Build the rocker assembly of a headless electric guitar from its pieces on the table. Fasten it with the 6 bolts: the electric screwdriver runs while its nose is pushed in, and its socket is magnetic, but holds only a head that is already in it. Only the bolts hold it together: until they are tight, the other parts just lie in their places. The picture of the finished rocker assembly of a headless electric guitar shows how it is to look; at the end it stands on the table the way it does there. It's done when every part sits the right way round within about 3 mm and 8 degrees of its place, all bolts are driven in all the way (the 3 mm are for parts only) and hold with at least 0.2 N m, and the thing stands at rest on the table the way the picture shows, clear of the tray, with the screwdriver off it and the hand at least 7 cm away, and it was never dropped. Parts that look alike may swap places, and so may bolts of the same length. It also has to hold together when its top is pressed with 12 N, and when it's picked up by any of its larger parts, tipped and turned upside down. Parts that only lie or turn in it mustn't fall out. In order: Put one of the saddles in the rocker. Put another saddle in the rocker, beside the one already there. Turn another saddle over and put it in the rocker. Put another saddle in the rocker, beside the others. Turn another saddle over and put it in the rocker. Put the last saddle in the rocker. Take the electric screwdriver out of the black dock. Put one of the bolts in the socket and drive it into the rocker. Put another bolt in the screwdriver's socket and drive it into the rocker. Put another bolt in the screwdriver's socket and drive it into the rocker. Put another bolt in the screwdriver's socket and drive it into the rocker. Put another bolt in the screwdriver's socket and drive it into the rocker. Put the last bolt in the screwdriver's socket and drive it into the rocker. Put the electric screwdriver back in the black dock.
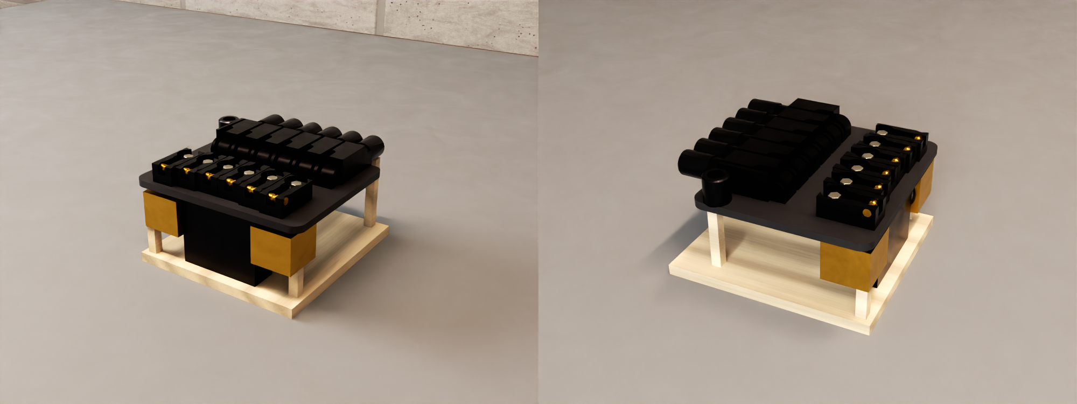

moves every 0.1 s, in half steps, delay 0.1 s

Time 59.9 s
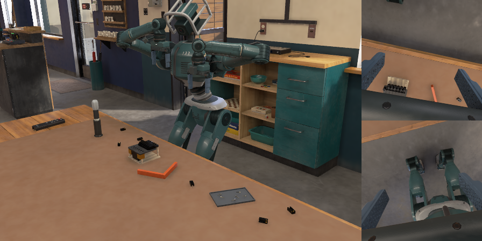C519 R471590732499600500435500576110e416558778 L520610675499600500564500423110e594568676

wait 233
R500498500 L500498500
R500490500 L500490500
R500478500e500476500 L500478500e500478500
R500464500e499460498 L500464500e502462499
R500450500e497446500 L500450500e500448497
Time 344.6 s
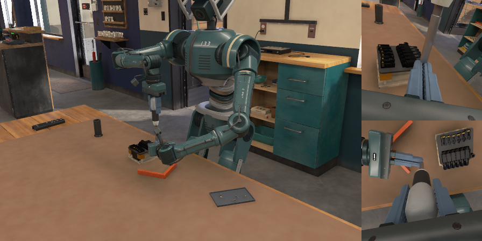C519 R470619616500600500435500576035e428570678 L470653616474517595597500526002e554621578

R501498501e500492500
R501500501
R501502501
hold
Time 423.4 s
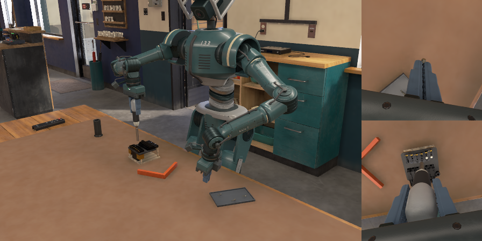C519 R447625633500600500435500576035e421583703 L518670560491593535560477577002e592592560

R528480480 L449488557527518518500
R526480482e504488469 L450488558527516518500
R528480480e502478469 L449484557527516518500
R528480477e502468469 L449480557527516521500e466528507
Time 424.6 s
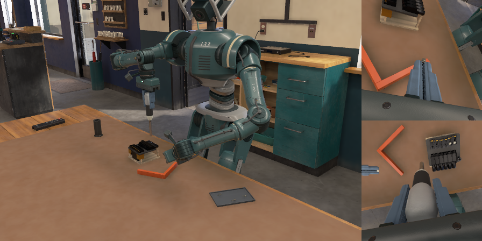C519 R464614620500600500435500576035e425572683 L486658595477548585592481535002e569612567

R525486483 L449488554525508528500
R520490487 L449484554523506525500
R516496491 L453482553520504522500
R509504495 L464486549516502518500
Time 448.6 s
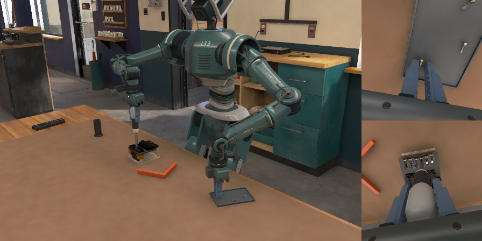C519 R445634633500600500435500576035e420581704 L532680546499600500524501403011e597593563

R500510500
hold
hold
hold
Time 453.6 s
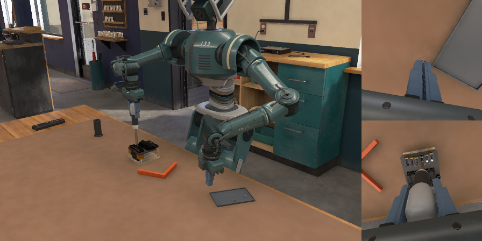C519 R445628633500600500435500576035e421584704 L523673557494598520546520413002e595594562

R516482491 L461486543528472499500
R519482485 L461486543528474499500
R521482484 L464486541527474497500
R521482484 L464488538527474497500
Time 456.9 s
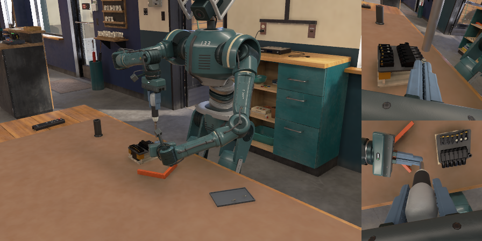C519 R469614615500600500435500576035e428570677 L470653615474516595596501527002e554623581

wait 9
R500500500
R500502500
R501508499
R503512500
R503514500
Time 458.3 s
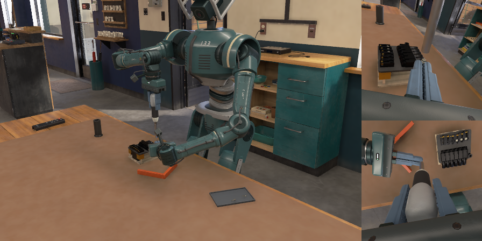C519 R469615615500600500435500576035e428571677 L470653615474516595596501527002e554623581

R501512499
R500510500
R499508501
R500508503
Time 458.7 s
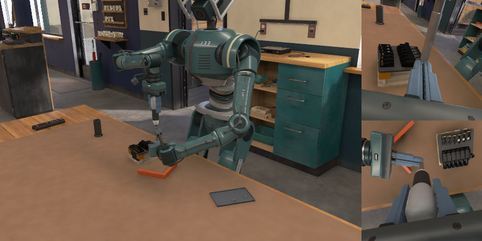C519 R470618615500600500435500576035e429573677 L470653615474516595596501527002e554623581

R501508501
R501510499 L500496500
R500510500
hold
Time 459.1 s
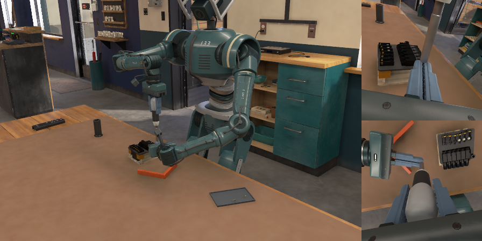C519 R470619615500600500435500576035e429573677 L470654615474517595596501527002e554623581

R499508501
hold
R500504500
R501502501
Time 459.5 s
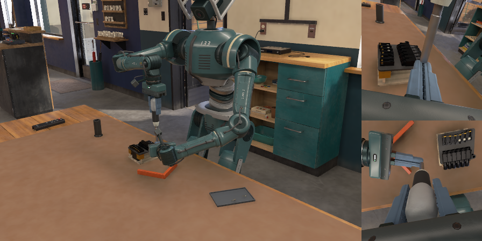C519 R470619615500600500435500576035e429574677 L470654615474517595596501527001e554623581

R501500501
R500498503
hold
hold
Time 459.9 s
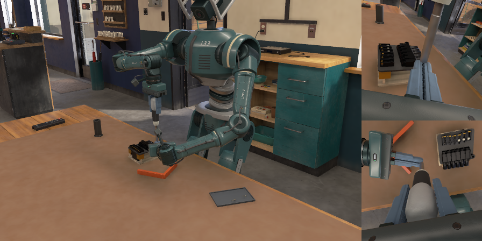C519 R470618615499600500435500576035e429573677 L470653615474516595596501526002e554623581

hold
hold
hold
hold
R500502500
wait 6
L500498500501500499514
L500498500501500499509
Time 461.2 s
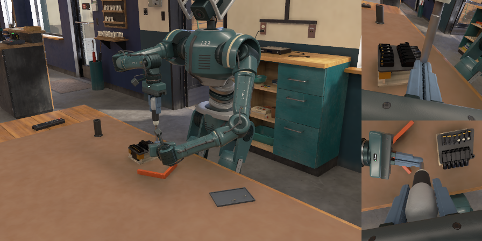C519 R470618615500600500435500576035e428573677 L470653615474516595596501527002e554623581

hold
hold
hold
R500496500
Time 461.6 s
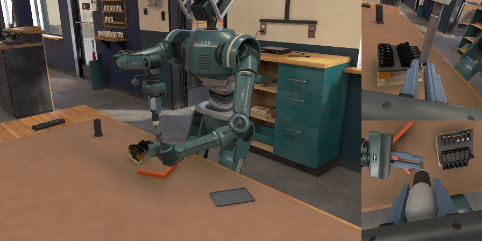C519 R470619615499600500435500576035e429573677 L470653615474516595596500526011e554623581

R500490500
R501482499
R503476500
R501476499
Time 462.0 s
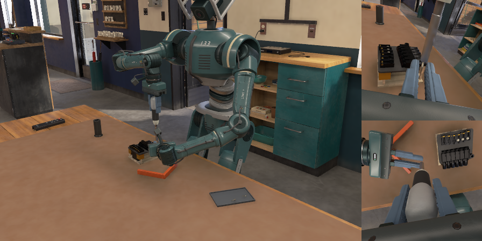C519 R470617615500600500435500576035e429572677 L470653615474516595596500526011e554623581

R500482497
hold
R500496500
Re500492500
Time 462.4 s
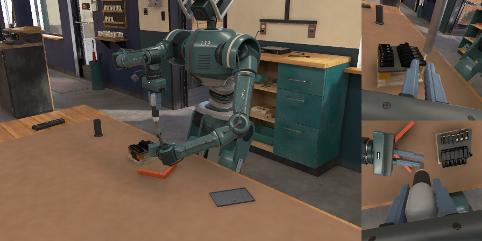C519 R470614615500600500435500576035e429571676 L470653615474516595596500527011e554623581

Le502498496
hold
hold
hold
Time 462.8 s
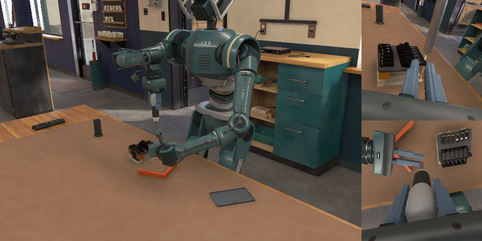C519 R470614615500600500435500576035e429571676 L470653615474516595596500527011e554623580

hold
hold
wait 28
R497498503 L502500496
R493500504 L505498488499500501503
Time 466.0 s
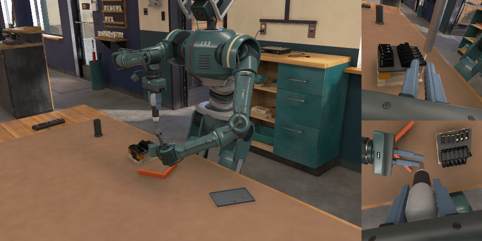C519 R470614615500600500435500576035e429570676 L470653615474516595596500527011e554623580

R488502508 L510498475496500504500
R482504510 L517500465490502507496
R475504514 L529506460482504510500
R471504518 L538510458477504516500
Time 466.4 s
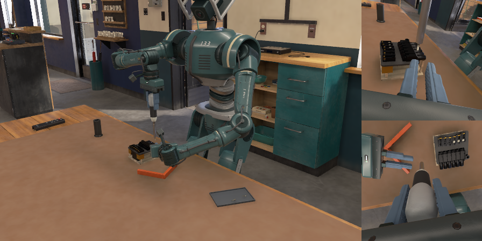C519 R467615616500600500435500576035e427571679 L473653610474520594597505526009e556622578

R471504521 L542512460474506518500
R471506521 L542512460471508518500
R472506520e486496529 L542512457469510520500
R472506520 L543514455468512518500e538476476
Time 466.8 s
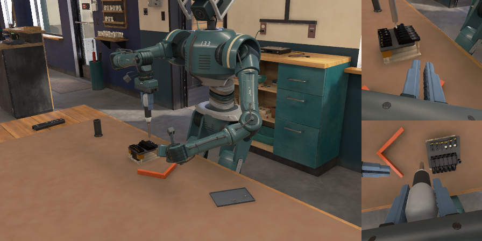C519 R460616621500600500435500576035e424572685 L482655601475535590596522518008e564619574

R471504521 L543514455469512517500
R469502523 L542514454469514517500
R471504521 L543516455469516517500
R472502520 L543512455469516517500
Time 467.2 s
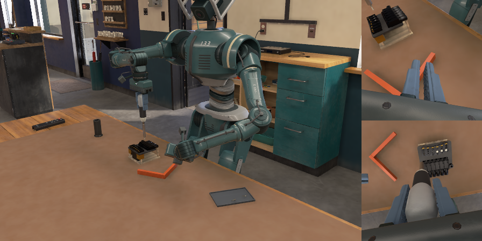C519 R454617625500600500435500576035e422571692 L491659592477552582593537502008e572614569

R472502517 L543512455471516516500
R474502516 L543512455471518516500
R478506512 L543510455471518513500
R482512510 L545510454471520513500
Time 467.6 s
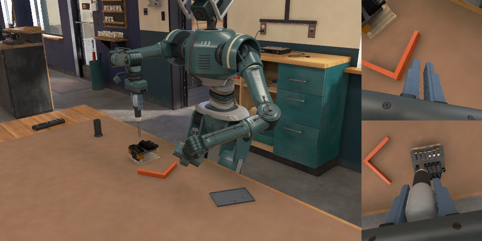C519 R448618629500600500435500576035e420572697 L500661582480566572587546482008e579609566

R490518507 L546512453471520513500
R496520504 L545512451471522513500
R500522503 L542512451471522510500
R501520501 L541512452473522509500
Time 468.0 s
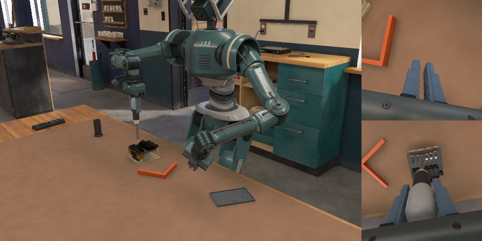C519 R447622630500600500435500576035e420574700 L510664572483579559578548459008e586604564

R501518499 L542512454473524509500
R500516497 L543510455471524507500
R500512500 L543510455473524506500
R501510501 L542512454473526506500
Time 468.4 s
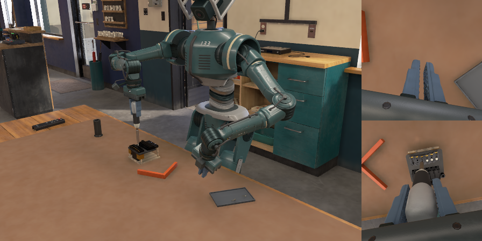C519 R447627630500600500435500576035e420576700 L519667563487589544566541438008e592599563

R500508500 L545512454473526503500
R500506500 L546510453473526503500
L546510453474528502500
R500500500 L543510453473528500500
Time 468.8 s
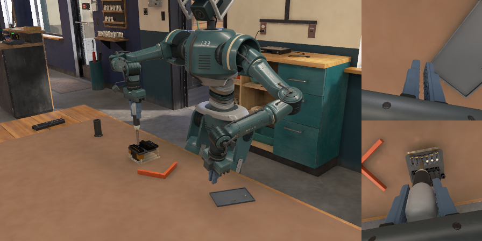C519 R447629630500600500435500576035e420577700 L528669553491595528551529419008e598593563

R500500500 L543512453475528499500
L543512453475528499500
L540510455476526497500
L536510459478524496500
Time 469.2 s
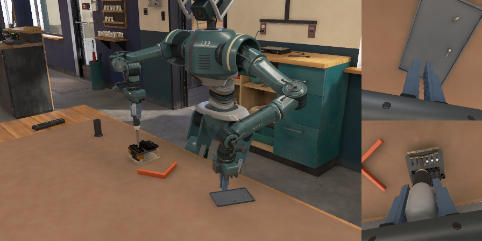C519 R447629630500600500435500576035e420577701 L538672542496599511533512406008e602589563

L530514468483518496500
L520518477489512497500
L511518488494506500500
L503514497497502500500
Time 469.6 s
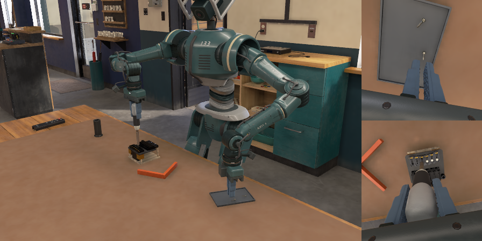C519 R447629630500600500435500576035e420577701 L543675536499600501521501402008e604587563

hold
hold
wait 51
R499500501
R498504504
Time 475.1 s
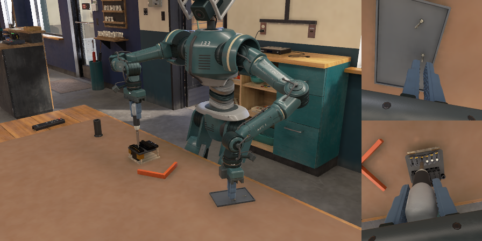C519 R447629630500600500435500576035e420577701 L543676536499600500521500402008e604587564

R500506503
R500508503
R501506501
R500506503
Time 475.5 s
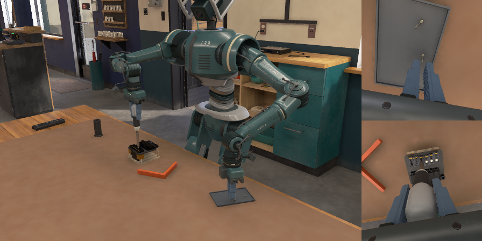C519 R446630631500600500435500576035e420578701 L543676536499600500521500402008e604587564

R500498500
hold
hold
hold
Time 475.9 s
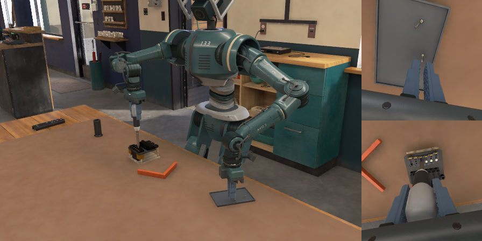C519 R446630631500600500435500576035e420578701 L543676536499600500521500402008e604587564

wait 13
R500496500
hold
hold
R500500500
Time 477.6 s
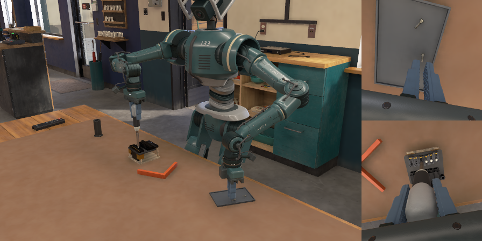C519 R446630631500600500435500576035e420578701 L543676536499600500521500402008e604587564

R501504499
R501506499
R500498500
hold
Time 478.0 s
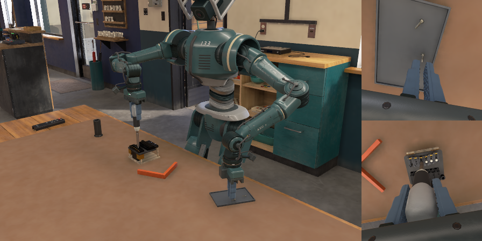C519 R447630630499600500435500576035e420578701 L543676536499600500521500402008e604587564

hold
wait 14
R501496501
hold
R501494499
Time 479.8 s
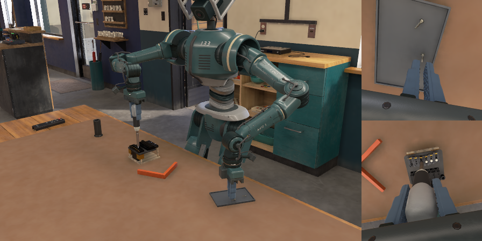C519 R446630631500600500435500576035e420578701 L543676536499600500521500402008e604587564

hold
R501500499
R501504499
R500508500
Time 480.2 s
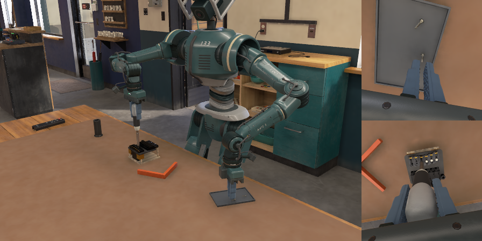C519 R447630630500600500435500576035e420578701 L543676536499600500521500402008e604587564

R500508500
R501508501
R501506501
R500506500
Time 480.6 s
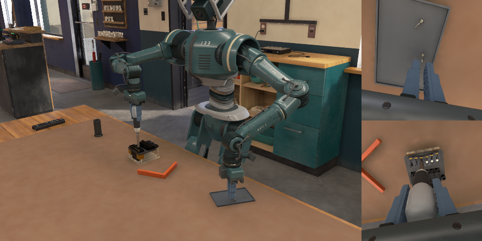C519 R447632630500600500435500576035e420579701 L543676536499600500521500402008e604587564

R500504500501500499500
R500498500500500500500
R501498501500500500500
hold
